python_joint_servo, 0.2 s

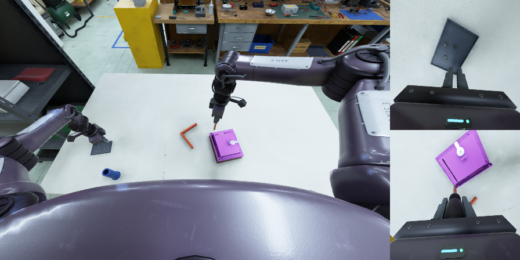R joints 95 26 -109 89 -73 5 80, 506 -108 217, 0 0 -100, -96 29 0, 34. L joints 48 57 -71 45 -62 -3 14, 456 547 34, 1 -1 -100, 86 51 0, 9. Torso joints 826. Base. Head 0 60. Camera 124 2 759, 50 0 -87, 0 -100 0
right.servo_j([1.658, 0.450, -1.907, 1.556, -1.271, 0.082, 1.394])
right.gripper.move(0.034)
left.servo_j([0.841, 0.996, -1.233, 0.790, -1.087, -0.054, 0.241])
left.gripper.move(0.009)
torso.move(0.826)
base.move(0.000, 0.000, 0.000)
head.move(0.000, 1.048)

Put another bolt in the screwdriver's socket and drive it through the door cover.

right.servo_j([1.659, 0.450, -1.906, 1.556, -1.273, 0.084, 1.394])
right.gripper.move(0.000)
left.servo_j([0.854, 0.982, -1.242, 0.748, -1.100, -0.044, 0.218])
head.move(0.000, 1.049)
